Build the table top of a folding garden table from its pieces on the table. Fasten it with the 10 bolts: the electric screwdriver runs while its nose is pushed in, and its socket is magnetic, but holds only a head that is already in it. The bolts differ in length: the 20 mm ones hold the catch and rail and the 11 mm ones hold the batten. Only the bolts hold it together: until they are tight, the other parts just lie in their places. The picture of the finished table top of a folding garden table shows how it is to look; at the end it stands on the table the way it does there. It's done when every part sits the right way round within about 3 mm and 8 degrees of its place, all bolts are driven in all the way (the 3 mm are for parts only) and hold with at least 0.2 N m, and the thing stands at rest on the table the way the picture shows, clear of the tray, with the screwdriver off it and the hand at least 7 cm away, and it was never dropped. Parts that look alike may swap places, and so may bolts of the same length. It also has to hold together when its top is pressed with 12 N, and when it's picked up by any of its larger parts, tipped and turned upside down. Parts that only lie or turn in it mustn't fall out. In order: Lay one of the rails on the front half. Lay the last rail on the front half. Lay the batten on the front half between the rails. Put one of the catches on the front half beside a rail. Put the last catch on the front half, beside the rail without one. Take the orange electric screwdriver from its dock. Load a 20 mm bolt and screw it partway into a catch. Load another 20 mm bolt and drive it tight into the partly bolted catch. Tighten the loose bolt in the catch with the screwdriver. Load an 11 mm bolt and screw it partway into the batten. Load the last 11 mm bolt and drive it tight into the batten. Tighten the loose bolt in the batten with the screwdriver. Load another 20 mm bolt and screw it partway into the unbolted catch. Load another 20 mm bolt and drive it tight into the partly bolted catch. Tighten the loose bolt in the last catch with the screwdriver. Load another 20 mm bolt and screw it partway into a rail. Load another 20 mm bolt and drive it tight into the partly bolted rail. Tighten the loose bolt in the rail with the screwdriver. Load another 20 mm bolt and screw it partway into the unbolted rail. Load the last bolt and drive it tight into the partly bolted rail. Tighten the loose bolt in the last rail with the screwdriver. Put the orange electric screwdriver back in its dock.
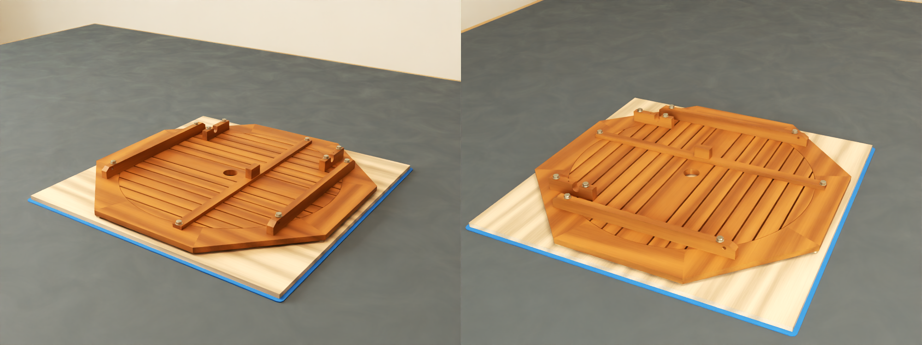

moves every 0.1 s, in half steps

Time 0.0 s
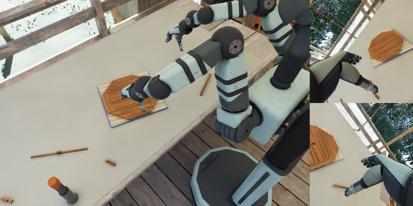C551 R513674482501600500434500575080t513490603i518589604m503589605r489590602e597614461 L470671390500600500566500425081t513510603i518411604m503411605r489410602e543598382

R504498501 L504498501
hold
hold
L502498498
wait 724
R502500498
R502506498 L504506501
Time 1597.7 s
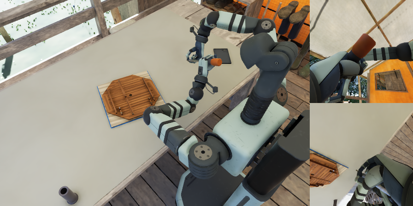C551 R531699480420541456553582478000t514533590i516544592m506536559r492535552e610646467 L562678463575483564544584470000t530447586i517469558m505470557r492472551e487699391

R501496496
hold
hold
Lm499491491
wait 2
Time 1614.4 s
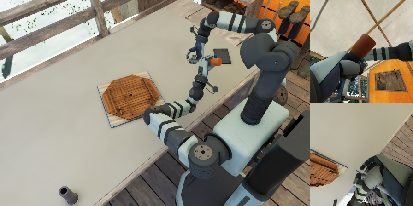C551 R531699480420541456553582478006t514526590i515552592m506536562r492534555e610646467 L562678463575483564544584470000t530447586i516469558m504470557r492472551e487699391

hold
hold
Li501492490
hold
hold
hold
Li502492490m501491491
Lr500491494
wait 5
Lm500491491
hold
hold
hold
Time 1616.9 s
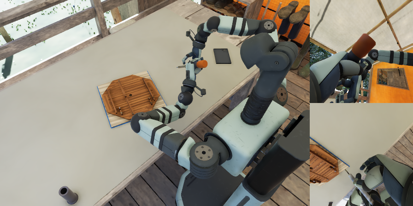C551 R526701472421540453549586490006t514526590i515552592m506536562r492534555e612648468 L546678457575485565551576459000t530447586i517469558m504470557r492471551e474695380

R440528434519486512500 L402508479479504487500m501491490
R444530432517486512500 L404508482479502487500
R444528432517486512500 L406508482479502487500
R442526432517486512500 L406508480479502489500
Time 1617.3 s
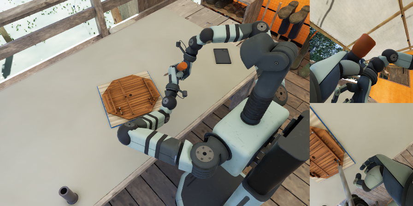C551 R513708457423539449542591507006t514526590i515552592m506536562r492534555e606650469 L525681454575487565557563447000t530447586i517469558m505470557r492472551e463689364

R440526432517486512500 L406506480481502490500e468476419
R442528432519486510500 L404506480481502488500m500491491
R442528430519486510500 L404506482479504487500
R442526430517486512500 L404506482479504487500
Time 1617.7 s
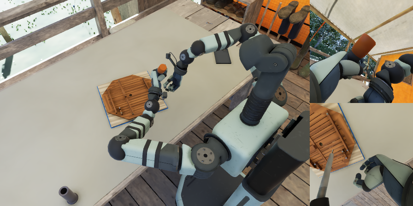C551 R499715441426540446532592525006t514526590i515552592m506536562r492534555e593651467 L501683449575489565561547437000t530447586i517469558m505470557r492472551e458684347

R444526432517486512500 L403508484479502489500i500492490
R444524434517486512500 L405508486479502489500
R449522441515488510500 L407510484479502487500
R460518452511490507500 L407510484479502487500
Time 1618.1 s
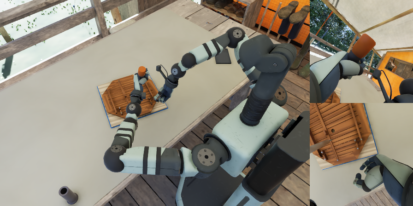C551 R487720427428541443522590538006t514526590i515552592m506536562r492534555e579652461 L480686446575491565564531430000t530447586i516469558m505470557r492471551e457680335

R472512466509494507500 L405510484479502489500
R484508480505496505500 L406510482479502489500i501492489
R495504489 L408510482479502487500
R501500496 L410510482479502487500r499491493
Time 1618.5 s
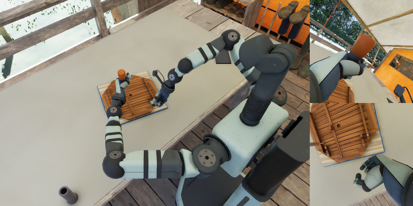C551 R483722423429541443518589542006t514526590i515552592m506536562r492534555e573652458 L459689442576493564565513425000t530447586i516469558m505470557r492471551e457679329

L417512483481502490500i502492490
L427514485483502492500
L449520489489502495500
L472528494494500497500
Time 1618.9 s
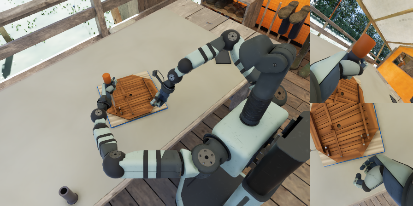C551 R483722423429541443518589541006t514526590i515552592m506536562r492534555e573652458 L444694439577495564564501423000t530447586i517469558m505470557r492472551e457680330

L492532499496500499500
R504498501502500502500 L502524500
L506514501
hold
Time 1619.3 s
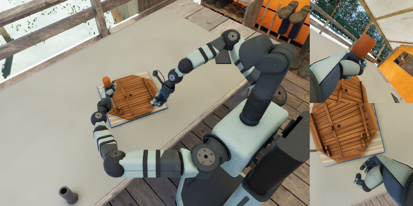C551 R483722423429541443518589542006t514526590i515552592m506536562r492534555e573652458 L444699440577495564564500423000t530447586i517469558m505470557r492472551e456682331

L504498499
hold
hold
Li501492490m499490492r499490494
hold
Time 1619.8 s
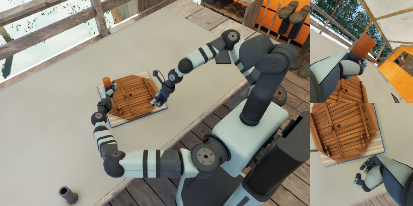C551 R483722424429541443518589542006t514526590i515552592m506536562r492534555e573652458 L444699439577495564564500423000t530447586i517469558m504470557r492471551e456682331

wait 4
Lm501491491
hold
hold
hold
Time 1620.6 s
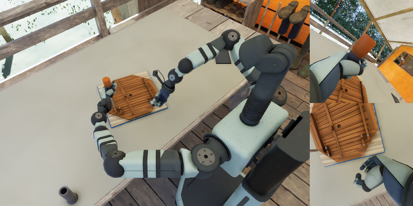C551 R483722423429541443518589542006t514526590i515552592m506536562r492534555e573652458 L444699439577495564564500423000t530447586i517469558m505470557r492471552e456682331

Lr500491493
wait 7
Lr499491493
hold
hold
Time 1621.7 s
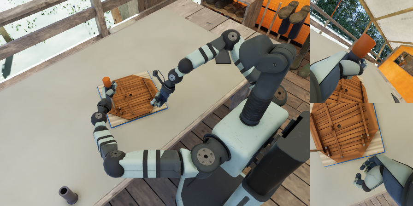C551 R483722423429541443518589542006t514526590i515552592m506536562r492534555e573652458 L444699439577495564564500423000t530447586i517469558m505470557r492472551e456682331

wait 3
Lm499491491
hold
hold
Lm500491491
hold
hold
L502498500
L504500501
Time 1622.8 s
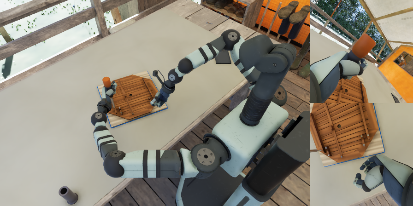C551 R483722423429541443518589542006t514526590i515552592m506536562r492534555e573652458 L444699439577495564564500423000t530447586i517469558m504470557r492472551e456683331

hold
L504500499
hold
L502500500m501491491
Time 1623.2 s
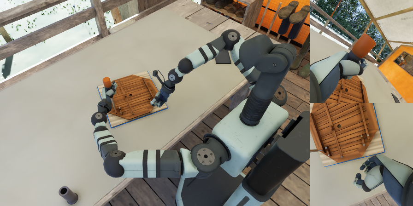C551 R483722424429541443518589542006t514526590i515552592m506536562r492534555e573652458 L444699439577495564564500423000t530447586i517469558m504470557r492472551e456683331

hold
L504498501
hold
L504498499
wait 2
L504498501
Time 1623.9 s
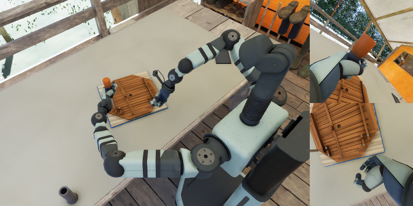C551 R483722423429541443518589542006t514526590i515552592m506536562r492534555e573652458 L444700440577495564564500423000t530447586i517469558m505470557r492472551e456683332

Lm500491491
L504500501r499490494
hold
L504498499
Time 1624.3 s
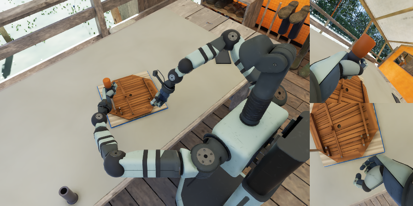C551 R483722424429541443518589542006t514526590i515552592m506536562r492534555e573652458 L444700440577495564564500423000t530447586i517469558m505470557r492471551e456683332

hold
Lm499491491
hold
hold
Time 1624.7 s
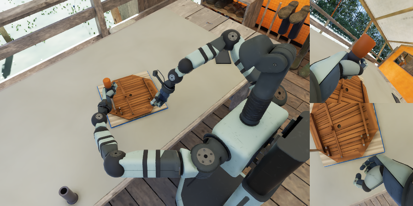C551 R483722423429541443518589542006t514526590i515552592m506536562r492534555e573652458 L444700440577495564564500423000t530447586i517469558m504470557r492471552e456683332

hold
hold
Lr500491493
Lm501491491
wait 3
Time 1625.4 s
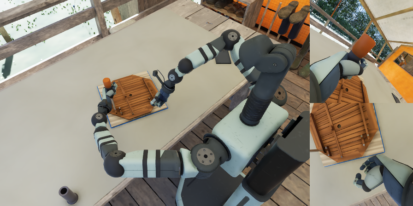C551 R483722424429541443518589542006t514526590i515552592m506536562r492534555e573652458 L444700440577495564564500423000t530447586i517469558m505470557r492472551e456683332

hold
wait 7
Lm499490492
Lr499491494
hold
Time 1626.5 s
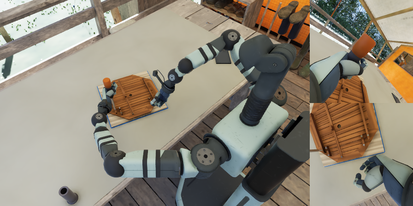C551 R483722423429541443518589542006t514526590i515552592m506536562r492534555e573652458 L444700440577495564564500423000t530447586i517469558m504470557r492471551e456683332

hold
Lm500491491
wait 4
Lm501491491
Lr499491493
hold
hold
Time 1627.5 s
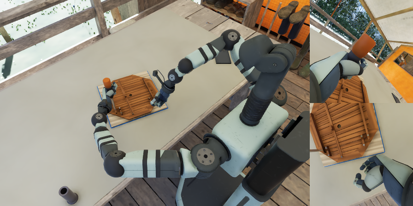C551 R483722423429541443518589542006t514526590i515552592m506536562r492534555e573652458 L444700440577495564564500423000t530447586i517469558m505470557r492472551e456683332

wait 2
L504498501
L504500501
L504502499m500491491
L504504499
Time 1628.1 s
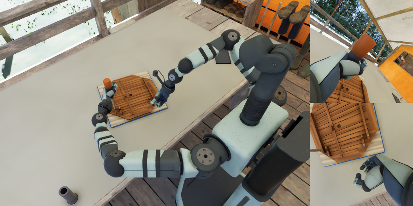C551 R483722424429541443518589542006t514526590i515552592m506536562r492534555e573652458 L444701440577495564564500423000t530447586i517469558m505470557r492472551e456684332

L502506498
L502504500
L504502501
L504502501
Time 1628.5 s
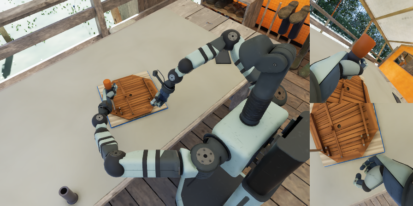C551 R483722424429541443518589542006t514526590i515552592m506536562r492534555e573652458 L444703440577495564564500423000t530447586i517469558m505470557r492472551e456685332

hold
L502500500
Lm499491491
L504498499
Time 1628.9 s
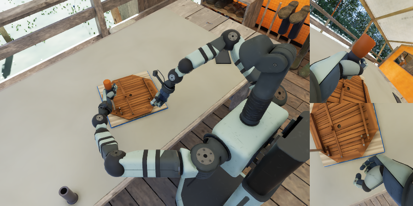C551 R483722423429541443518589542006t514526590i515552592m506536562r492534555e573652458 L444703440577495564564500423000t530447586i517469558m504470557r492472551e456685333

L504500499
hold
L504496501r500491494
hold
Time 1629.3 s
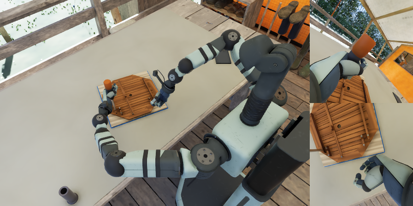C551 R483722424429541443518589542006t514526590i515552592m506536562r492534555e573652458 L444703440577495564564500423000t530447586i517469558m504470557r492471551e456685333

Lm500491491
L502496498
Lm501491491
hold
Li501493489
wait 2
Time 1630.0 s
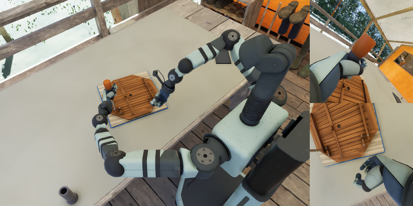C551 R483722423429541443518589542006t514526590i515552592m506536562r492534555e573652458 L444703440577495564564500423000t530447586i517469558m505470557r492472551e456685333

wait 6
Lr499491493
hold
hold
Lm499490492
Li501492490
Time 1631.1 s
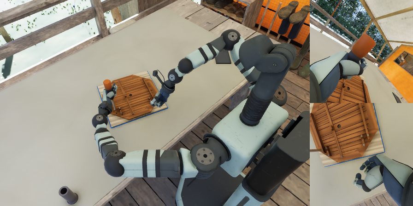C551 R483722424429541443518589542006t514526590i515552592m506536562r492534555e573652458 L444703440577495564564500423000t530447586i517469558m505470557r492472551e456685333

hold
hold
hold
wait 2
Lm501491491
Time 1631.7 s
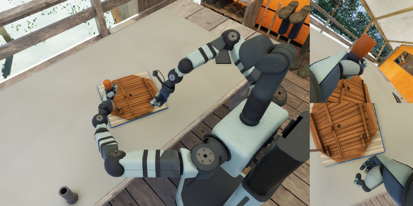C551 R483722424429541443518589542006t514526590i515552592m506536562r492534555e573652458 L444703440577495564564500423000t530447586i517469558m504470557r492472551e456685333

hold
hold
hold
Lr499490494
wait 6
Li502492490
hold
hold
Lm499491491
Lr500491493
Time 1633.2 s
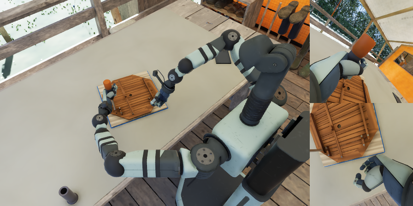C551 R483722424429541443518589542006t514526590i515552592m506536562r492534555e573652458 L444703440577495564564500423000t530447586i517469558m505470557r492471551e456685333

hold
Li501492490
hold
hold
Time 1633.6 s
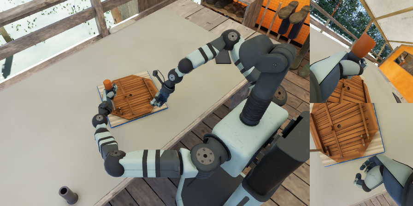C551 R483722424429541443518589542006t514526590i515552592m506536562r492534555e573652458 L444703440577495564564500423000t530447586i517469558m504470557r492472551e456685333

hold
Lm500490491
hold
hold
L504498501m501490492
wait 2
L502498498
L504500499m500491491r499491494
hold
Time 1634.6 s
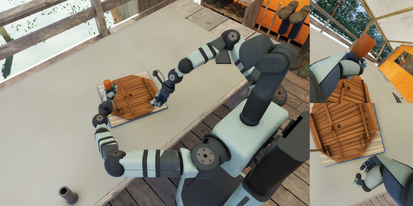C551 R483722423429541443518589542006t514526590i515552592m506536562r492534555e573652458 L444703440577495564564500423000t530447586i517469558m505470557r492472551e456685333

hold
L504500499
L506498499
Li501492489
L504498501m499491491
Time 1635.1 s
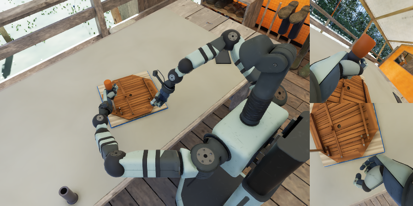C551 R483722424429541443518589542006t514526590i515552592m506536562r492534555e573652458 L444704440577496564564500423000t530447586i517469558m505470557r492471552e456685333

hold
hold
L502496500
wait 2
Lr499491493
L502498498
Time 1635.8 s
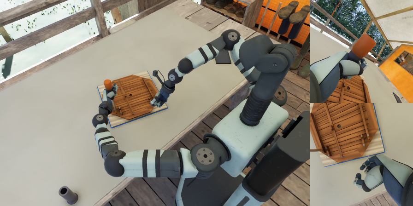C551 R483722423429541443518589542006t514526590i515552592m506536562r492534555e573652458 L444703440577496564564500423000t530447586i517469558m504470557r492471551e456685333

Lm501491491
hold
Le500490518
hold
hold
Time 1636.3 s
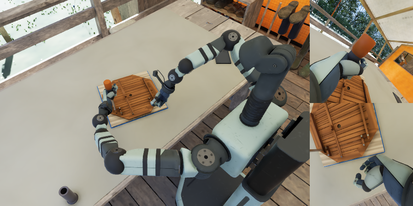C551 R483722423429541443518589542006t514526590i515552592m506536562r492534555e573653458 L444704440577496564564500423000t530447586i517469558m505470557r492472551e456683334

hold
hold
hold
hold
hold
Lm499491491
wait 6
Lm500491491
hold
Li500492490
hold
Lm501490491
Li501492490
hold
hold
Lr500490494
hold
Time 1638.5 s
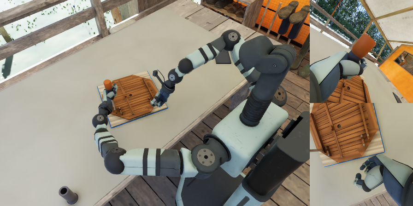C551 R483722423429541443518589542006t514526590i515552592m506536562r492534555e573653458 L444703440577495564564500423000t530447586i516469558m505470557r492472551e456683334

hold
hold
Li502492490
Lm500491491
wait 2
Lm499491491
Lr499491493
L504500501
L504504501
L502506500
L502506498502500498500
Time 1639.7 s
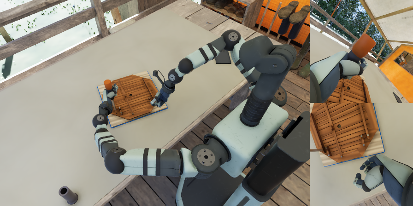C551 R483722423429541443518589542006t514526590i515552592m506536562r492534555e573653458 L444704440577496564564500423000t530447586i517469558m504470557r492472551e456683335

L502506498
Li501492489
L502508500
L502508500500500498500
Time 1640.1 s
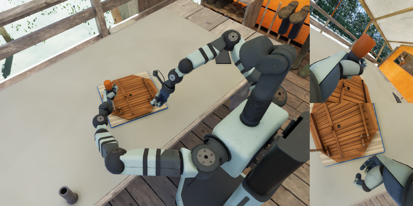C551 R483722423429541443518589542006t514526590i515552592m506536562r492534555e573653458 L444704440577495564564501423000t530447586i517469558m504470557r492472551e456684335

hold
L504508499m500490492
hold
L502508500
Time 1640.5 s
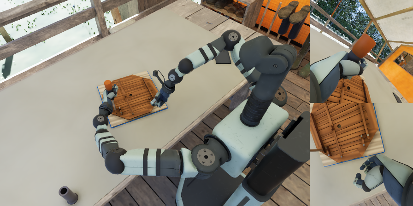C551 R483722423429541443518589542006t514526590i515552592m506536562r492534555e573653458 L444704440577495564564501423000t530447586i517469558m504470557r492472551e456684335

hold
Li500492489
L502508500m501491491r499490494
hold
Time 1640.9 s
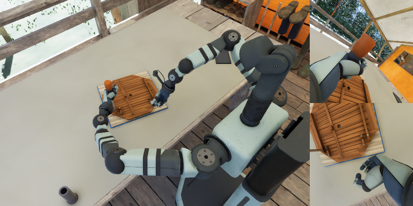C551 R483722423429541443518589542006t514526590i515552592m506536562r492534555e573653458 L444704440577495564564501423000t530447586i516469558m504470557r492472551e456684335

hold
L500508498
hold
L502508498i501493489m500491491
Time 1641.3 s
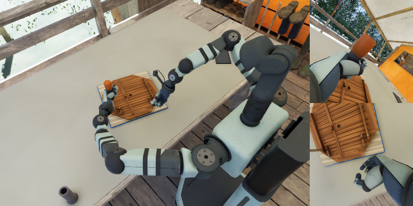C551 R483722423429541443518589542006t514526590i515552592m506536562r492534555e573653458 L444705440577495564564501423000t530447586i516469558m505470557r492472551e456684335

hold
Lm499491491
L502508500
hold
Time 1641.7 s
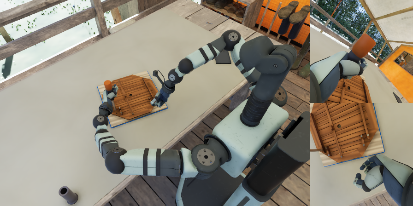C551 R483722423429541443518589542006t514526590i515552592m506536562r492534555e573653458 L444705440577495564564501423000t530447586i516469558m505470557r492472551e456684335

hold
L502508498r498490494
hold
hold
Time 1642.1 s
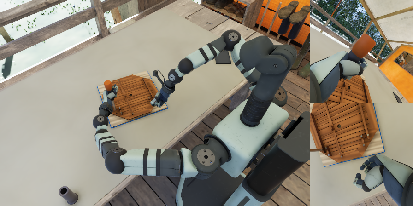C551 R483722423429541443518589542006t514526590i515552592m506536562r492534555e573653458 L444705440577495564564501423000t530447586i516469558m504470557r491472551e456684335

L502508500
Li501493489
Le501496524
Lr500490494
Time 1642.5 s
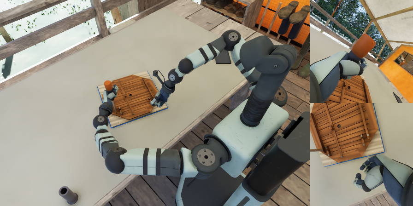C551 R483722423429541443518589542006t514526590i515552592m506536562r492534555e573653458 L444705440577495564564501423000t530447586i517469558m504470557r491472551e457683337

hold
hold
hold
hold
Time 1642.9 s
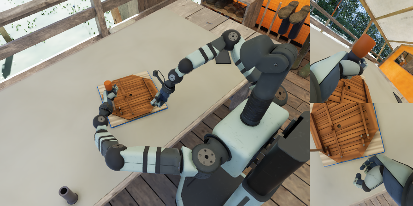C551 R483722423429541443518589542006t514526590i515552592m506536562r492534555e573652458 L444705440577495564564501423000t530447586i517469558m504470557r492471551e457682338

hold
L502502498500500498500
L502496498500500500500i502493489
L502490498m501491491
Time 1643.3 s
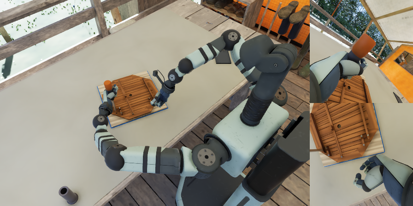C551 R483722423429541443518589542006t514526590i515552592m506536562r492534555e573652458 L444705440577496564564500423000t530447586i517469558m504470557r492471551e457682337

L502486498
L502474498
L506458499
L506460499500500502500i501492489
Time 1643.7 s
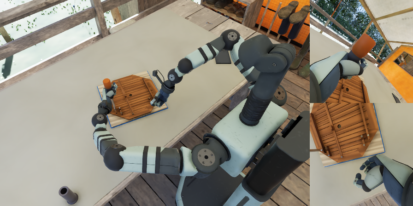C551 R483722424429541443518589542006t514526590i515552592m506536562r492534555e573652458 L444700440577495564564500423000t530447586i517469558m505470557r492471552e457679336

L504468499m500491491
L502482500
L502492500
hold
